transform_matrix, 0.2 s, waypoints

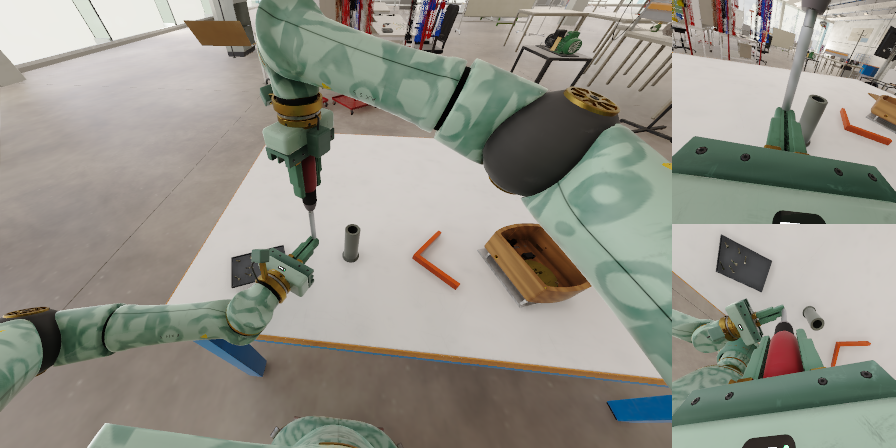R 505 93 1038, 0 0 -100, 87 -50 0, 35. L 496 96 871, 91 -42 -8, -42 -91 0, 3. Base. Head 6 48. Camera 175 8 1299, 67 6 -74, 10 -100 0
right matrix: 0.499 0.867 -0.002 0.505 0.867 -0.499 -0.002 0.093 -0.002 0.000 -1.000 1.038; gripper: 0.035
left matrix: 0.070 -0.418 0.906 0.496 -0.037 -0.909 -0.416 0.096 0.997 -0.004 -0.079 0.871; gripper: 0.003
base: 0.000 0.000 0.000
head: 0.096 0.833

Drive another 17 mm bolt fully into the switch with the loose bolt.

right matrix: 0.500 0.866 -0.004 0.505 0.866 -0.500 -0.006 0.093 -0.008 0.000 -1.000 1.036; gripper: 0.024
left matrix: 0.064 -0.418 0.906 0.496 -0.034 -0.909 -0.416 0.095 0.997 -0.004 -0.072 0.873; gripper: 0.004
